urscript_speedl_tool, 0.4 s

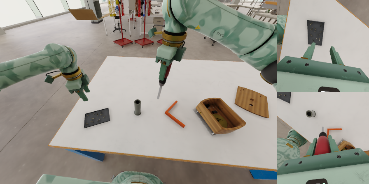R 106 232 309, 0 100 0, 57 0 82, 35. L -273 367 315, 0 100 0, -20 0 98, 50. Base. Head 6 48. Camera 1298, 0 74 67, 100 0 0

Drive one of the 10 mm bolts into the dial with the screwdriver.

speedl(in_tool([0.000, 0.001, 0.001, 0.00, 0.00, 0.00]), a=5) # right
rq_move(197) # right
speedl(in_tool([-0.001, 0.001, 0.000, 0.00, 0.00, 0.00]), a=5) # left
rq_move(139) # left
set_base([-0.018, 0.010, 0.005])
set_head([0.00, 0.00])
